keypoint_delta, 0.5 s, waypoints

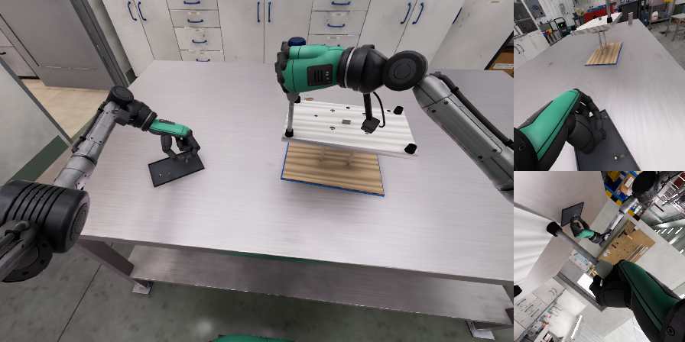R 53 198 461, -30 11 95, -93 17 -32, 0, tips 35 64 103, 20 39 67, 6 37 67, -9 33 62, -22 32 59. L -211 460 443, 19 92 -35, -93 5 -36, 0, tips 18 -40 106, 19 -53 108, 7 -45 63, -10 -43 56, -22 -41 51. Base. Head 7 39. Camera 490, -1 75 66, 100 2 0

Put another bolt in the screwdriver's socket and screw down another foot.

R486472500545508504543508512t499501500i501507488m499508493r499509496l499509488 L532492502558457453554455459t500496497i500505498m500500500r500500500l501501500 B500500500
